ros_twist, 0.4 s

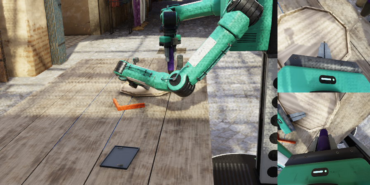R 408 -34 182, 0 0 -100, -71 -70 0, 33. L 540 -22 28, -48 -59 -64, -77 63 0, 2. Base. Camera 268 1773 589, 17 -94 -31, -99 -16 -5

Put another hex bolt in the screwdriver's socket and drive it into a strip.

right_twist: {linear: {x: 0.000, y: 0.001, z: -0.002}, angular: {x: 0.00, y: 0.00, z: 0.00}}
right_gripper: {position: 0.023}
left_twist: {linear: {x: 0.003, y: 0.000, z: -0.015}, angular: {x: 0.00, y: 0.00, z: 0.00}}
left_gripper: {position: 0.000}
cmd_vel: {linear: {x: 0.000, y: 0.000}, angular: {z: 0.000}}
